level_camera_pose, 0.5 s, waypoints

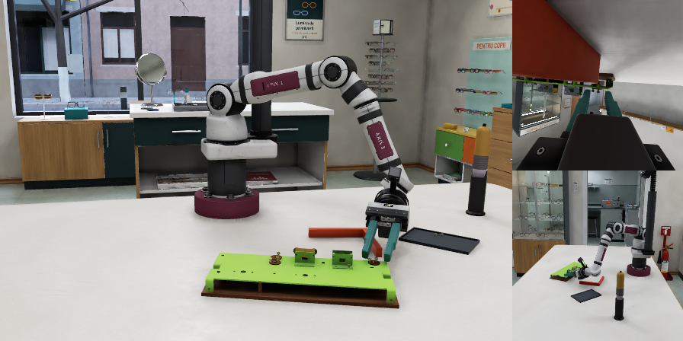R 224 341 910, -36 32 -88, 92 0 -38, 28. Camera 385, 0 20 98, 100 -1 0
R556585478464532412592500462028

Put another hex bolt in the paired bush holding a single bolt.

R558581480463536414591496459035
